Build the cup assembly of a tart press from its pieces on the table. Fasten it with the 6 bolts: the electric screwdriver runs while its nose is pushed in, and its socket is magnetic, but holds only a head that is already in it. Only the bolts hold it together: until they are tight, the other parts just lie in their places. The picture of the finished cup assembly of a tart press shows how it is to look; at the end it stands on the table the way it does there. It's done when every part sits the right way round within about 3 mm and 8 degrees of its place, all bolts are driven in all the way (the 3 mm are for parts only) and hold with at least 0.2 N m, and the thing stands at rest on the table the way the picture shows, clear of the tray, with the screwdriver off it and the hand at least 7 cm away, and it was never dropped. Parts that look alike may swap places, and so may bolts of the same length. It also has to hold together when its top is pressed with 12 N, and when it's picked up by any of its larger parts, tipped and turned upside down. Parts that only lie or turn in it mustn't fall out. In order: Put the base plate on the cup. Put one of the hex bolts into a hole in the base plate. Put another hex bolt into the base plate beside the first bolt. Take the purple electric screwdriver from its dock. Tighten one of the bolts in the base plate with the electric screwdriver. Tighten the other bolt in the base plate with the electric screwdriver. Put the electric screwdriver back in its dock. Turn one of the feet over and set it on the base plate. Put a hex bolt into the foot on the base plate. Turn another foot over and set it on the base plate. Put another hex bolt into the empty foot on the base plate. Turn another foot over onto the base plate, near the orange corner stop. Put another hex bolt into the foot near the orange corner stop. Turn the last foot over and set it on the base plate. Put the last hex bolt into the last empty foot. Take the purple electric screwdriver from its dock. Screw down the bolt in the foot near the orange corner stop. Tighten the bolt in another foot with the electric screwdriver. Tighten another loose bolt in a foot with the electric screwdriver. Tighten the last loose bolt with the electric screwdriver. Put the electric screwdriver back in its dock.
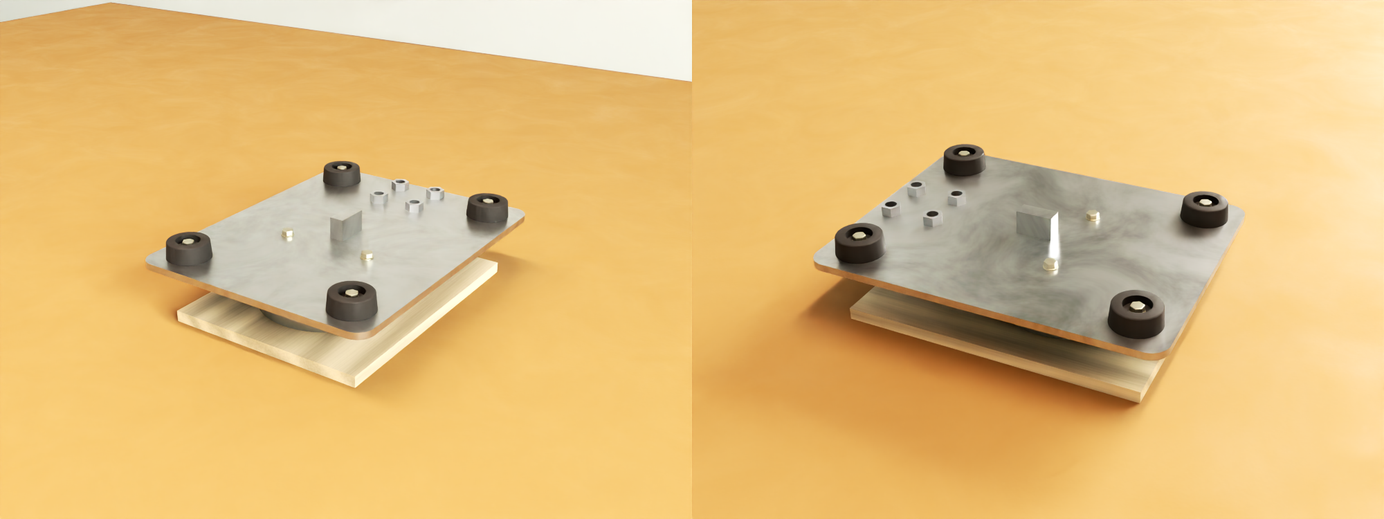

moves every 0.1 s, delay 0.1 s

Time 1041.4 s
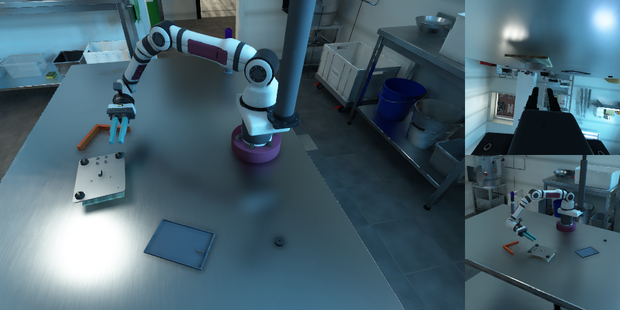C543 R409629399509525404600500509016

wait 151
R501501499
R501503497
R502505493
R503507491
R503507491
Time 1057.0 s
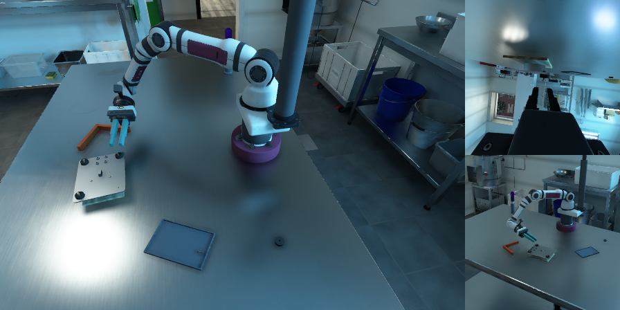C543 R410631397509525404600500509016

R502507492
R500506494
R500505497
R500504498
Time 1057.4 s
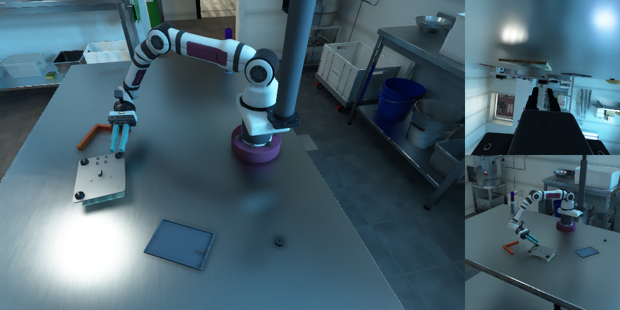C543 R410633394509525404600500509016

R501503499
R501502499
hold
hold
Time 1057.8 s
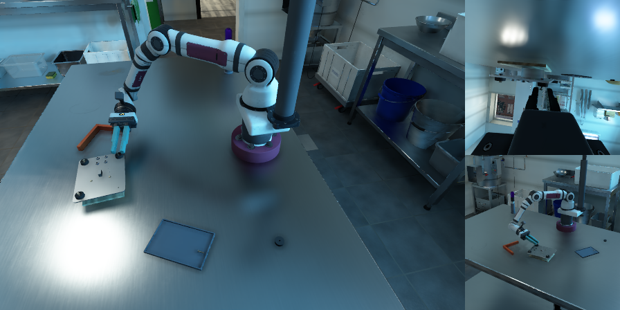C543 R411634394509525404600500509016

R500500500500500500496
hold
hold
hold
R500500500500500500497
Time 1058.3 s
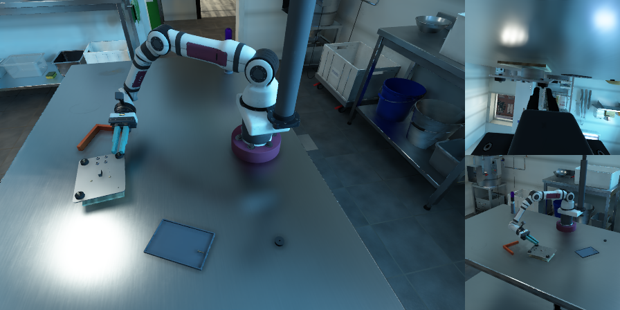C543 R411634394509525404600500509012

hold
R500500500500500500492
hold
hold
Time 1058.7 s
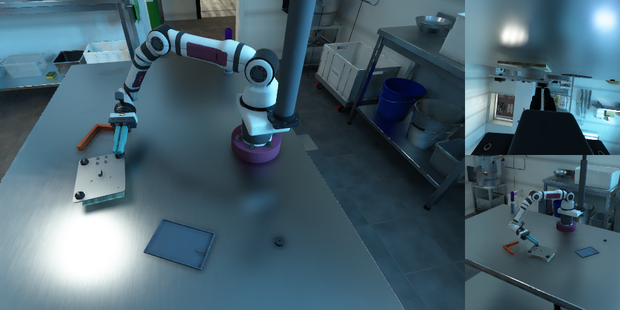C543 R411634394509525404600500509005

hold
hold
hold
hold
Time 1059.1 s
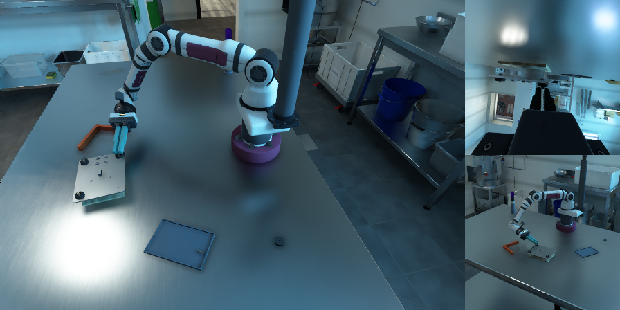C543 R411634394509525404600500509005

hold
hold
hold
hold
